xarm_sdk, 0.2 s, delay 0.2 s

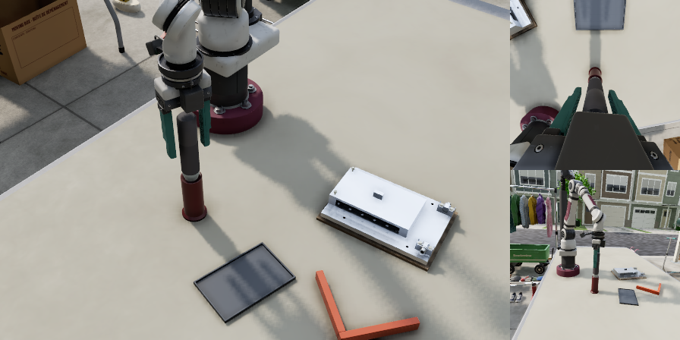R 161 -275 172, 0 0 -100, -34 -94 0, 52. Camera 716 -785 821, -45 57 -69, 77 63 1
arm.set_servo_cartesian([161.4, -275.5, 172.4, 179.9, 0.0, -20.0])
arm.set_gripper_position(552)

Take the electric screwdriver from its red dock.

arm.set_servo_cartesian([161.5, -275.4, 172.6, 179.9, -0.1, -20.0])
arm.set_gripper_position(0)
